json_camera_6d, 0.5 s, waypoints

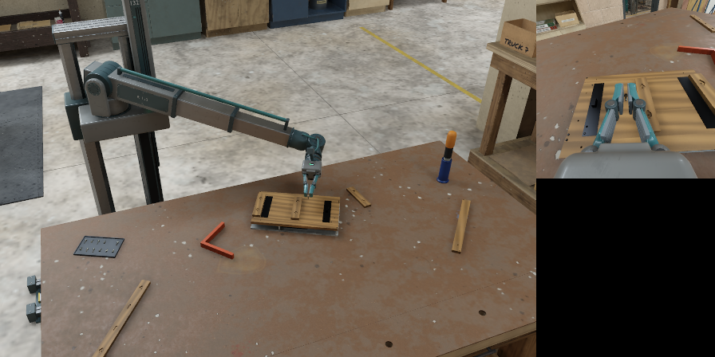R 147 50 1892, -16 79 -60, -98 -7 17, 6. Base. Camera 1209, -2 -83 -56
{"arm": {"position": [0.147, 0.050, 1.892], "rotation": [-0.096, -0.615, -0.783, -0.982, -0.069, 0.174], "gripper": 0.006}, "base": [0.000, 0.000, 0.000]}

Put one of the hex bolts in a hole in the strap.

{"arm": {"position": [0.229, 0.048, 1.918], "rotation": [-0.075, -0.723, -0.687, -0.982, -0.064, 0.175], "gripper": 0.000}, "base": [0.000, 0.000, 0.000]}
